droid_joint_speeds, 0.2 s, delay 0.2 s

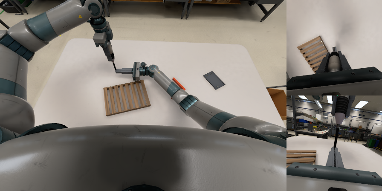R joints 30 5 -45 67 -67 50 -92, 589 201 95, 3 100 -6, 100 -3 0, 2. L joints 74 40 -72 106 -99 101 -28, 590 210 236, -1 0 -100, 100 -3 -1, 36. Torso joints 767. Base. Camera 117 3 709, 42 1 -91, 2 -100 0

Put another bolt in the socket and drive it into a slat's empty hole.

[0.00, 0.00, 0.00, 0.00, 0.00, 0.00, 0.00, 0.88, 0.00, 0.00, 0.00, 0.00, 0.00, 0.00, 0.00, 1.00, 0.000, 0.000, 0.000, 0.00]
